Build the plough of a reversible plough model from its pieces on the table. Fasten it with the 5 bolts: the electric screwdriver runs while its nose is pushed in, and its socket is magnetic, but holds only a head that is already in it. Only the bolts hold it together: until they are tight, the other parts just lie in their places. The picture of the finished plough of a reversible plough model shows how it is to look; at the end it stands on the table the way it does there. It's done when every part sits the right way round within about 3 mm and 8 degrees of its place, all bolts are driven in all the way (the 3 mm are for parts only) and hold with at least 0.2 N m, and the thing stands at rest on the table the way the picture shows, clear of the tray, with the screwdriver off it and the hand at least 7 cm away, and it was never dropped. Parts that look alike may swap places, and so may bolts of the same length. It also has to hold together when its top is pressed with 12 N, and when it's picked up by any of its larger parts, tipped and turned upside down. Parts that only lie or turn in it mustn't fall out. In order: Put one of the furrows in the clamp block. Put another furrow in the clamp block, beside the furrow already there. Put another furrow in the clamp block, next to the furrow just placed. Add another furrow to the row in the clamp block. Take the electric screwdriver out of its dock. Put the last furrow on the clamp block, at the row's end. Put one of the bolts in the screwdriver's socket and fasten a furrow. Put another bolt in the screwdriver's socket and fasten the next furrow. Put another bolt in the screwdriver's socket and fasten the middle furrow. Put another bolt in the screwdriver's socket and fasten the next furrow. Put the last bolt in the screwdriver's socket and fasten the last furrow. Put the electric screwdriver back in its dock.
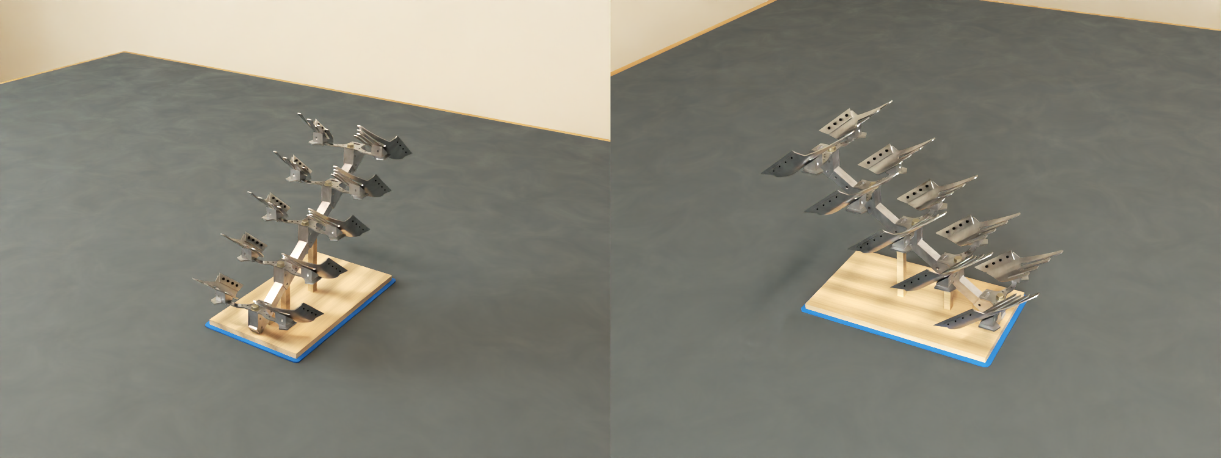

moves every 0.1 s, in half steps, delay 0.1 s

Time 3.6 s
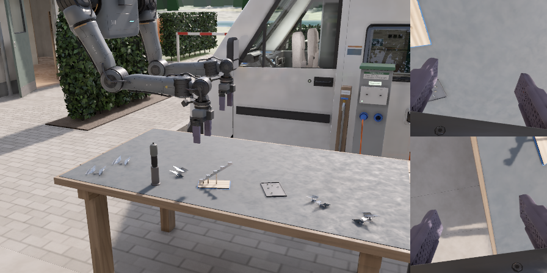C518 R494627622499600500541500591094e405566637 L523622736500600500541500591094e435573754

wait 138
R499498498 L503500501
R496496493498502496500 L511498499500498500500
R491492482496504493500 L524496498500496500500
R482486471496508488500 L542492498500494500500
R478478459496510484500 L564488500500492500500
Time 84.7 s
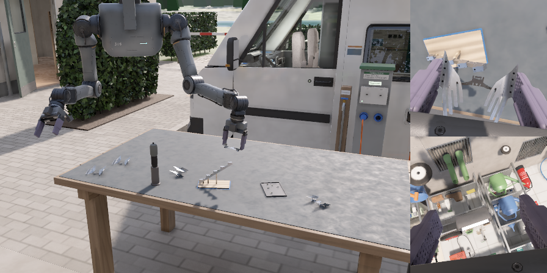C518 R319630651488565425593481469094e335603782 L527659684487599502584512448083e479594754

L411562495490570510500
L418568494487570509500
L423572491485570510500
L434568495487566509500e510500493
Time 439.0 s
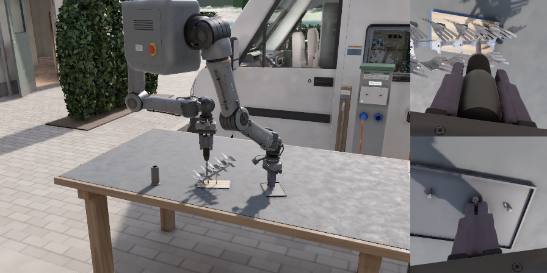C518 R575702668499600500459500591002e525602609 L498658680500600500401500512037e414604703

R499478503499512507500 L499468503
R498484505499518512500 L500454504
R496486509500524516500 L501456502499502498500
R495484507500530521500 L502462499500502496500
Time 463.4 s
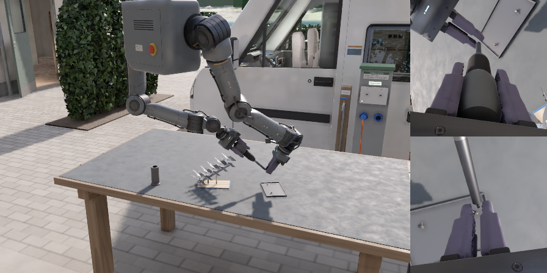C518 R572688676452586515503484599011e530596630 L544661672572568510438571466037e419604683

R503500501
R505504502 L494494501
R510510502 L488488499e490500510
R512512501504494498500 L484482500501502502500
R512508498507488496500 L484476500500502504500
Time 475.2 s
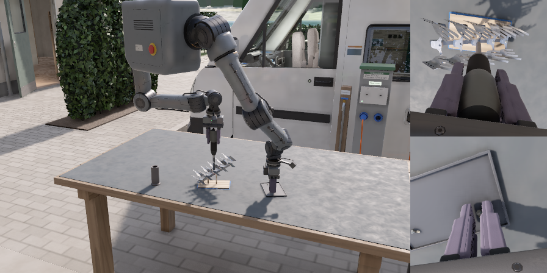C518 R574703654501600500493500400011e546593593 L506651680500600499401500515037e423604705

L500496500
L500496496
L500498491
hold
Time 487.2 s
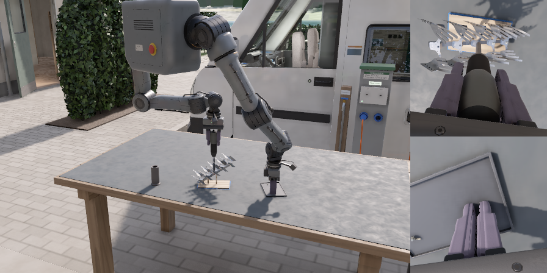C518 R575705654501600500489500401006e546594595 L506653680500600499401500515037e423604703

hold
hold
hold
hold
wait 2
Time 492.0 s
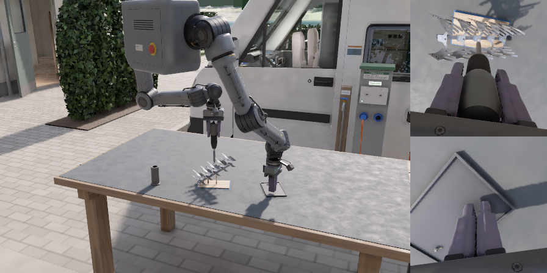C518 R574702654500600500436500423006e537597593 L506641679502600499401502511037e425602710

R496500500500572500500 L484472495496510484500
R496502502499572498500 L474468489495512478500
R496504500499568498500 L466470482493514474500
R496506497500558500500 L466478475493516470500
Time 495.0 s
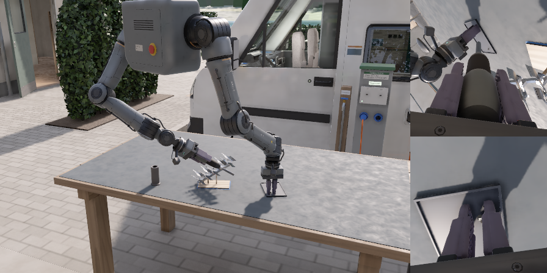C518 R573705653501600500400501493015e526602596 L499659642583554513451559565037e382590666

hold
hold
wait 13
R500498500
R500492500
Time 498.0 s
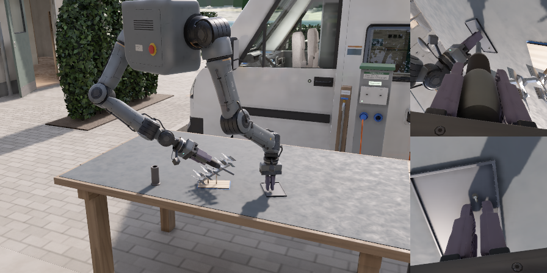C518 R572703659501600499400500492011e526602599 L499659642583554513452559565037e382590666

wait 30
R500502500500496500500
R499506498500490500500
R499508498500492500500
R499508498
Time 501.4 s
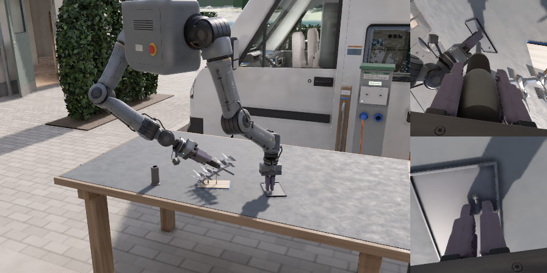C518 R572704659500600499401500488011e527601599 L499659642583554513452559565037e382590666

R500508500
R502508499
R502506499
hold
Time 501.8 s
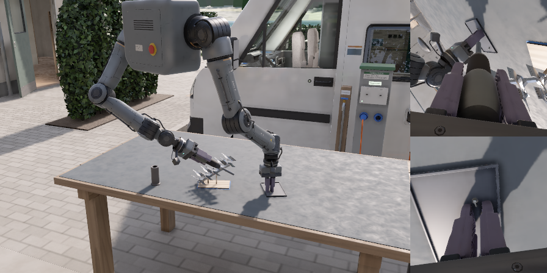C518 R572705659501600500401500487011e527601599 L499659642583554513452559565037e382590666

R499504498
R499504498500500500489
hold
hold
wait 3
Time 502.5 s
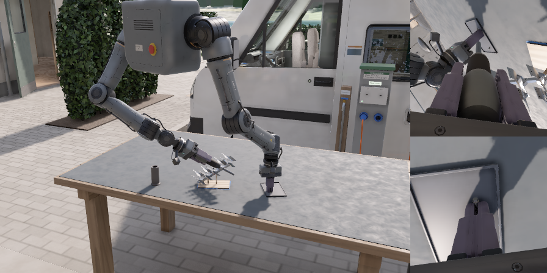C518 R572705659500600500401500488002e527601599 L499659642583554513452559565037e382590666

hold
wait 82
R500496500 L504500500499502498500
R500486500 L509502500498506496500
R500476500500504500500 L518502504499510494500
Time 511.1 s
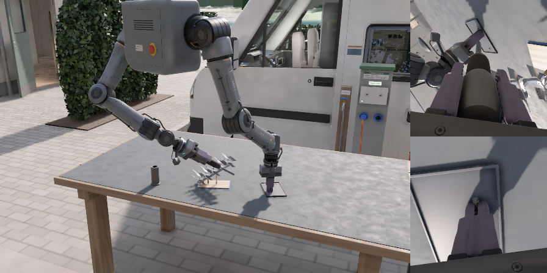C518 R572704659500600500401500487002e527601599 L500659642584554511453560565037e383590667

R500470496500510500500 L524504507500516491500
R495472491498520501500 L533508512500520487500
R494476489498532501500 L539510513500524482500
R492474486497546504500 L543512513500524479500
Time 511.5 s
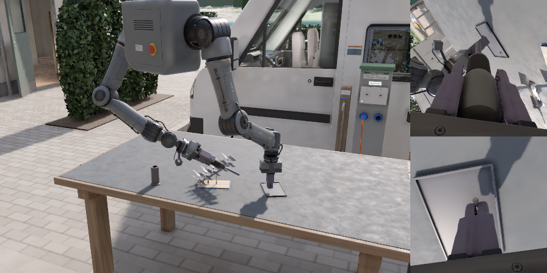C518 R571698657500600499400500499002e522602596 L506661644588547500467563570037e386595677

R491468480497558504500 L541512510500522479500
R490462473495564503500 L537510505500518484500
R488462470495568503500 L530508502500514487500
R486462469494570501500 L527506499500508491500
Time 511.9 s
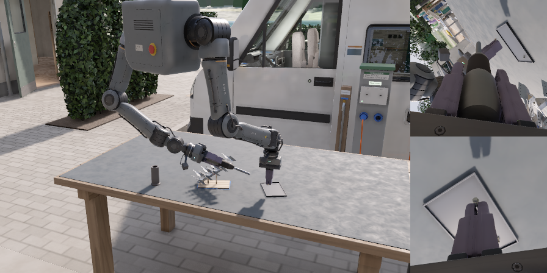C518 R569691652497600497410498543002e509604596 L515663646593534486486566574037e394600685

R482462466492570502500 L524506498500504496500
R482466466492566502500 L519504497
R483470468494564501500 L512502498
R486474474494554501500
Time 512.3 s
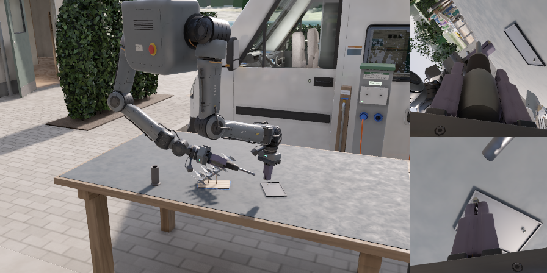C518 R566683645494600495443501583002e498604595 L520665645593531484491567574037e398601685

R486482478494542501500 L500500500
R492488484496530500500
R497494490497520499500
R500498496
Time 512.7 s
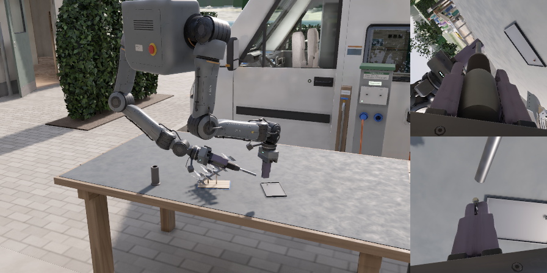C518 R563679641492599494470503595002e494603594 L520665645593532484491566574037e399601685

hold
hold
hold
R500500500
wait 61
L503498501
L506498503
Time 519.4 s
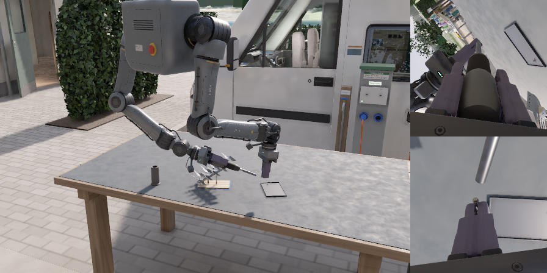C518 R563679640492599493472504596002e494603594 L520665645593532484491566574037e399601685

L510500502
L512500498
L516502496
L515504499
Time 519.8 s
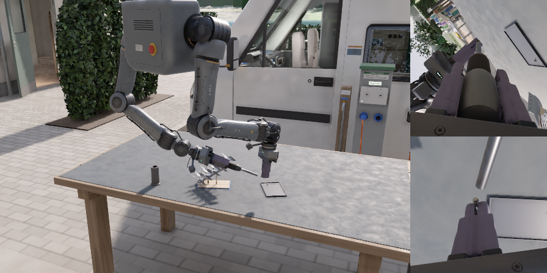C518 R563679640492599493472504596002e494603594 L522665645593532484491567574037e401601685

L513504500
L509502500
R500498500 L506500499
L506502499
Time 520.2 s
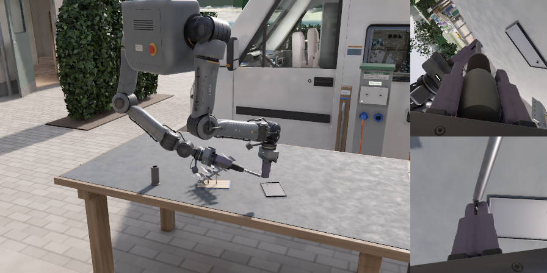C518 R563679640492599493472504596002e494603594 L525666645593532484491566574037e403602684

hold
L504500498
L504500498
L504500498
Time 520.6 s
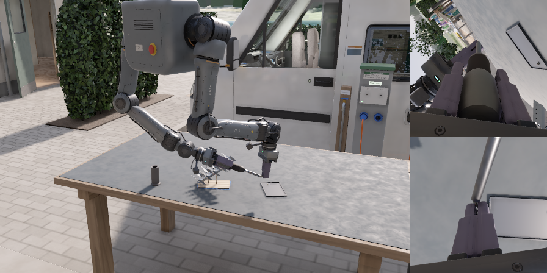C518 R563678640492599494472504596002e494603594 L526666645593531483491567574037e404602684

R498500501 L504498498
hold
L504498498
L503498496
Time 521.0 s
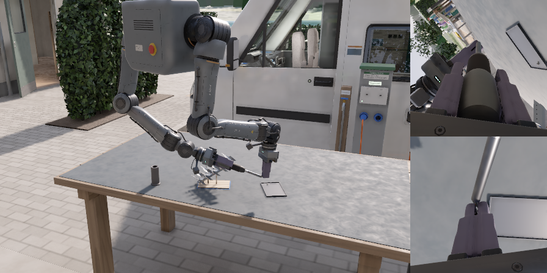C518 R563679640492599493472504596002e495603594 L526666645593532484490566574037e404602683

L502498495
L502498495
R497500499496512500500
R497500495492526498500 L503498496499502498500
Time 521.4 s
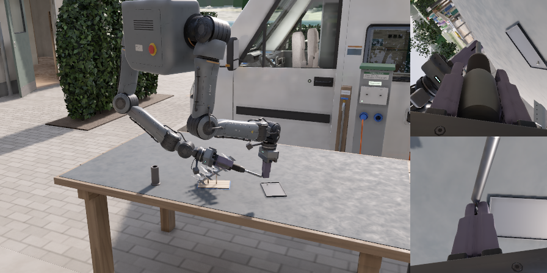C518 R563679640492599493473505596002e495603593 L526666644594532484490566574037e404602683

R499500494489532497500
R497500495487534498500 L505498497
R497500495487536498500
R495500496489536497500 L504498500
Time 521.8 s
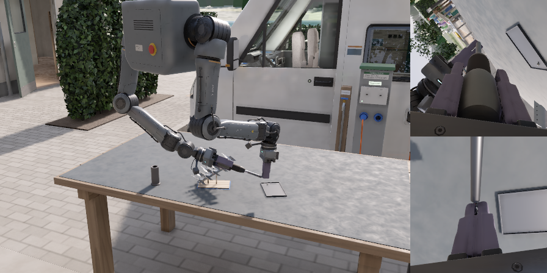C518 R563679639492599486497514599002e499603590 L526667644593532484490566574037e404602683

R495500496492524498500 L503496501491498500500
L503496501479494502500
L504496500472490503500
L504498500472490503500
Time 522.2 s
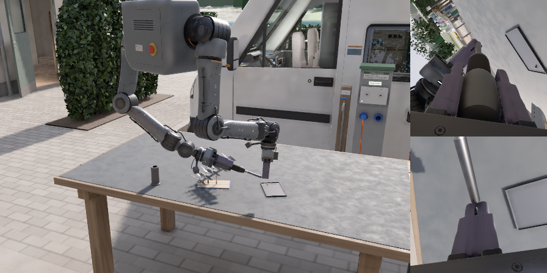C518 R563679638492598483511518598001e501603590 L526667644593532483488571569037e404602683

R498500501 L504498500472490503500
L503498501472490503500
L502496499472490503500
L502496499472490503500
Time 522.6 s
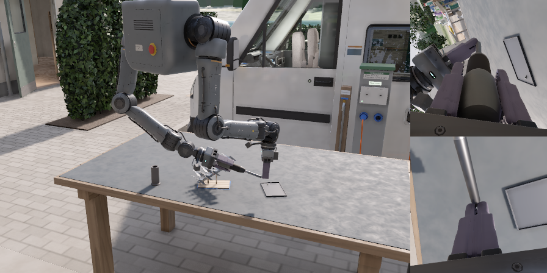C518 R563679638492598483511518598002e501603590 L526667644593532483480585549037e403601679

L503496501472490503500
L503498501471490502500e501498493
L503498501471488502500
L503498501472490503500
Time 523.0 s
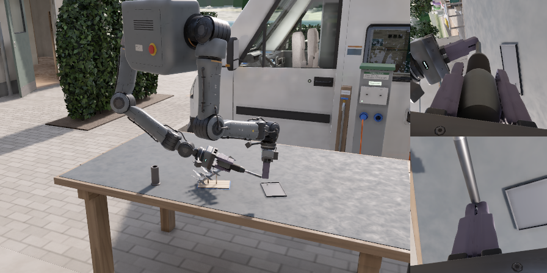C518 R563679638492598483511518598001e501603590 L526667644593532483474592529037e402600677

L503496501472490503500
R498498501 L503496501472490503500
L503496501472490503500
R500502500 L503498501472490503500
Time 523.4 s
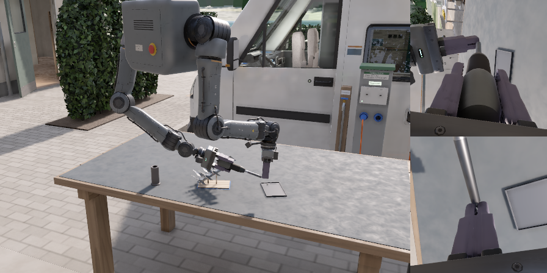C518 R563678638492598483511518598002e501603590 L526666644593532483469595507037e402600674

R500500500 L503500501472490503500
L502498499472488503500
R497500499 L502500499472490503500
L502500499472490503500
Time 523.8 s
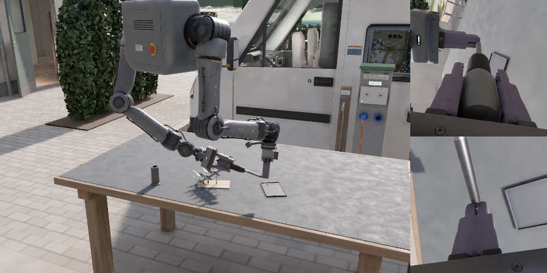C518 R563678638492598483511518598001e501603590 L526666644593532484466592484037e402599671

L503498501472490503500
R500500500 L503498501475490504500
L503498501489496501500
L503498501510502497500
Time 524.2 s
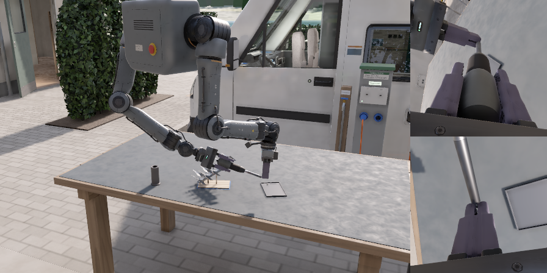C518 R563679638492598483511518598002e501603590 L526666644593532483464587465037e402598668

L503498501522506495500
L503498501526508493500
L501498502520506494500
hold
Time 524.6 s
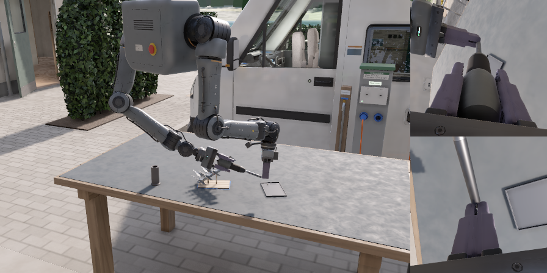C518 R563679638492598483511518598002e501603590 L526666644593532483465591480037e402599670

hold
hold
L503498501
hold
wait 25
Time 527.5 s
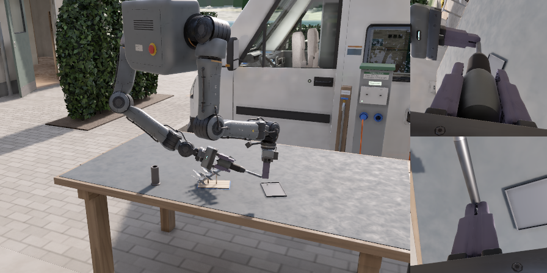C518 R563679638492598483511518598002e501603590 L526666644593532483465592482037e402599670

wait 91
R498500501500500500514
R498500501500500500509
hold
R499500498
hold
hold
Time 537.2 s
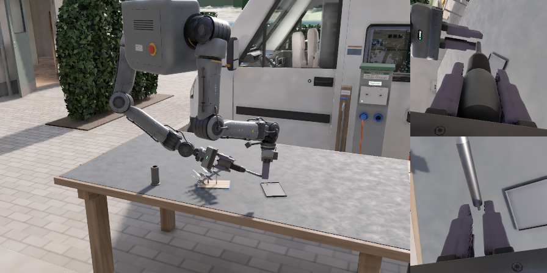C518 R563679638492598483511518598011e500603590 L526666644594531484466592481037e402599670

hold
hold
R504500500 L496498500
R511502499 L488494504
R512502498500498500500 L483492507500500500500
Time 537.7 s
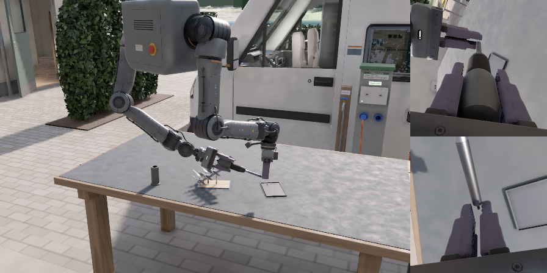C518 R563679638492598483511518598011e501603590 L526666645594531484466592482037e402599670

R512500501501492502500 L487492509500502504500
R512496501502480504500 L497490511500502509500e487500514
R512490505505468504500 L509486518501504515500
R511486508506454506500 L517480523502506521500
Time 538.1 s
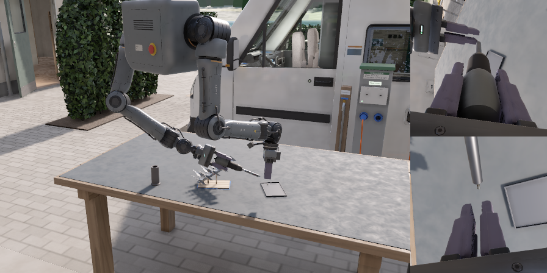C518 R566678638492598483500517599011e502604591 L524664647591537483460590482037e398598673

R511484512506442508500 L519476526505506527500
R511482517507434510500 L515472528507506530500
R512484518507428510500 L513466529508506532500
R512490523507426510500 L511462533508504532500
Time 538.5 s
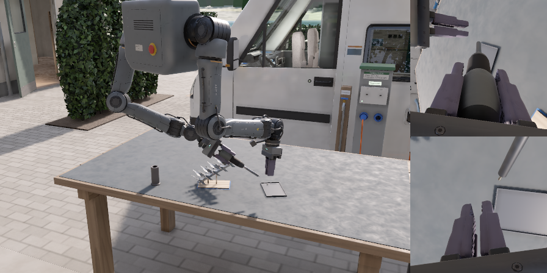C518 R568675641493599485455510589011e503604594 L527659653580557480440579489037e399599674

R510494527507428510500 L509458534511504533500
R509496529506428508500 L507458535513506532500
R508502528506426508500 L506458533513506532500
R508506528506426508500 L503460530513504532500
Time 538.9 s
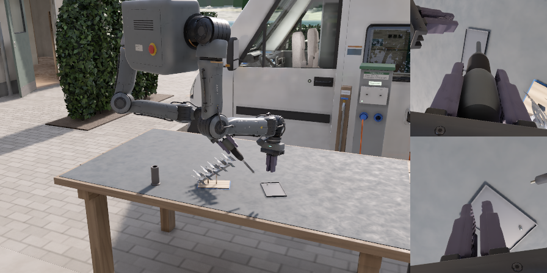C518 R570674646494599486418503557011e505604597 L529651660564575483423564496037e404600674

R503510528508428507500 L500460530513504532500
R503512528508428507500 L493462533513506534500
R502516526506426508500 L484464538513506534500
R502516526506426506500 L478468539513506534500
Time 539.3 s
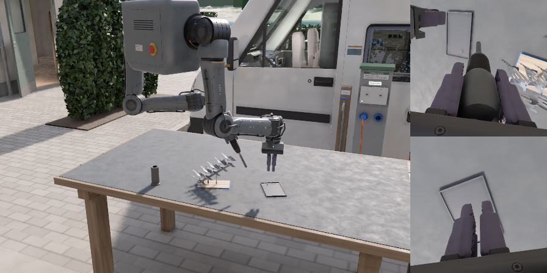C518 R571676653496599489400495496011e512604601 L527641668539592490408539506037e420604689

R499516523506426506500 L470472537513506534500
R501518522507426505500 L466480534511506533500
R503518523507428505500 L464488531509504529500
R501518522505428504500 L468500524506504524500
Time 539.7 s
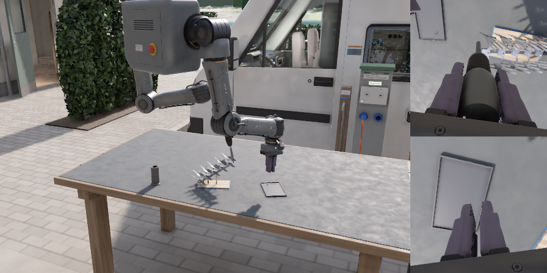C518 R572680658497600492419493442011e521603601 L520636675514599497402514512037e429604699

R499518523506426503500 L474514519506504520500
R499520523506426503500 L481520510503502514500
R498522522505426504500 L491522505
R499524523505428504500 L497522504501500502500
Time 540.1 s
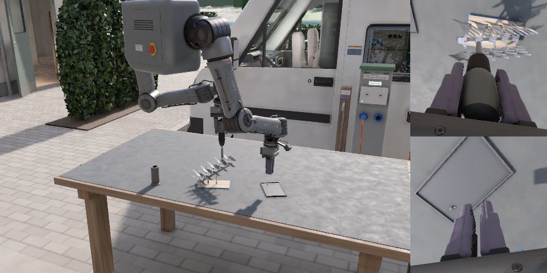C518 R572685664499600494463494407011e533599601 L515639678501600500401501515037e429604700

R497524524506428503500e542484507 L499516503
R499522523505426502500 L501508502
R498522522505426502500 L500502500
R500522521505426502500
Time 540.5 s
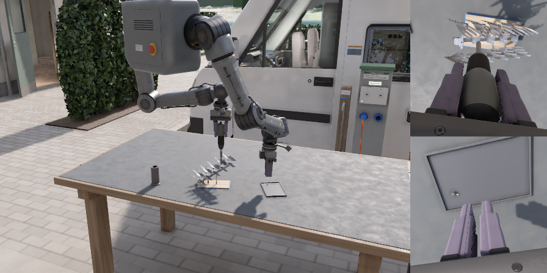C518 R571689668499600496512496401011e541597602 L515642679500600500401500515037e429604700

R501522520504426500500
R500520518504430500500
R498520517503436501500
R499520514503446501500
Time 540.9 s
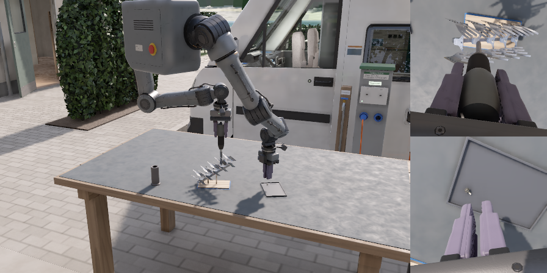C518 R571695673500600499568500427011e549591608 L515643679501600500401501515037e429604700

R499520512503460501500
R501520506502474499500
R499520503502486499500
R500520500
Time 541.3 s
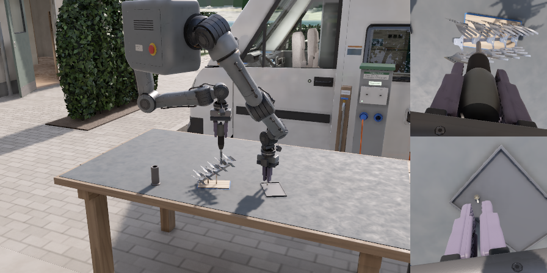C518 R571699675500600500585500448011e551590612 L515643679501600500401501515037e429604700

R502516499500498500500
R501510502
hold
hold
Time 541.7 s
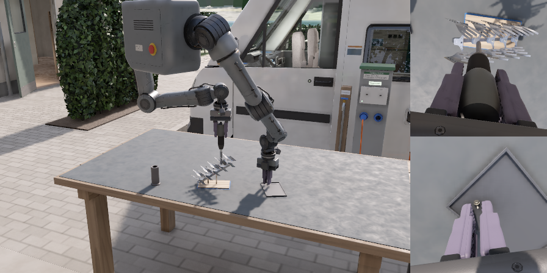C518 R571703675500600500586500449011e550590614 L515643679501600500401501515037e429604700

hold
R502500499
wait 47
L500500500
L502502499
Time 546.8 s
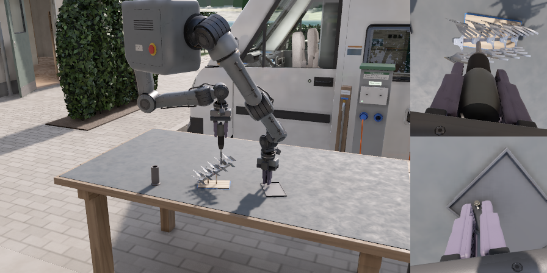C518 R571703675500600500586500449011e550590614 L515643679501600500401501515037e429604700

L501504497
L500504500
hold
L500502500
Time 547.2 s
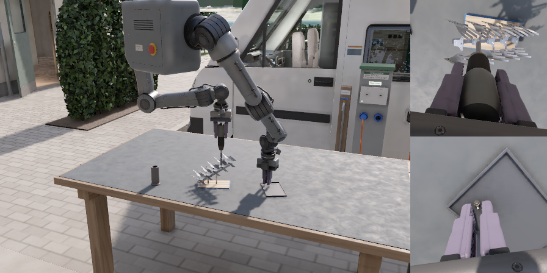C518 R571703675500600500586500449011e550590614 L515644679500600500401501515037e429604699

L499502503
L498500505
L498498501
L498498496
